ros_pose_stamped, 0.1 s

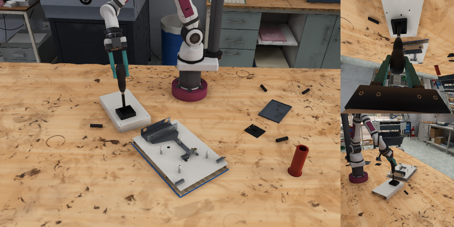R 225 -272 217, 54 19 -82, -34 94 0, 37. Camera 1276 -46 815, -80 -3 -60, -4 100 0
pose: {position: {x: 0.2249, y: -0.2725, z: 0.2175}, orientation: {x: -0.167, y: 0.939, z: 0.051, w: 0.295}}
gripper: {position: 0.0366}

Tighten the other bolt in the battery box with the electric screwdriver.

pose: {position: {x: 0.2249, y: -0.2729, z: 0.2158}, orientation: {x: -0.167, y: 0.940, z: 0.051, w: 0.295}}
gripper: {position: 0.0268}
